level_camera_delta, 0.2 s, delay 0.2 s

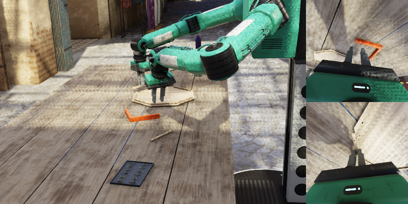R -88 541 1994, 0 100 0, 68 0 -73, 8. L -4 494 1560, -9 94 32, -94 3 -34, 24. Base. Camera 589, -2 31 95, 100 5 0

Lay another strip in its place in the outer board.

R501505501500500500492 L503517418480554509500 B500500500
